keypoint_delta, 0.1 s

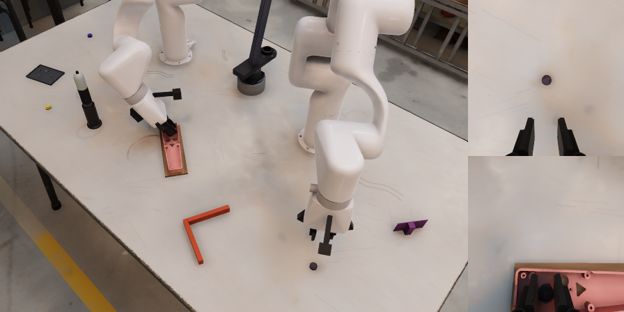R -199 959 949, 51 86 0, 20 -12 -97, 18. L 217 893 533, 0 100 1, -98 0 21, 28. Camera 1001, 1 76 65, 100 -1 0

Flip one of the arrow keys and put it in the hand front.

R501501498500500498496504516 L500500500
